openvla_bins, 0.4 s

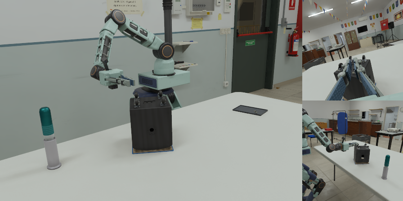R -89 -73 1053, 59 21 -78, -81 20 -55, 10. Base. Camera 1216, -5 -96 -28

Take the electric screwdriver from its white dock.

128 128 128 128 128 128 18 126 111 128
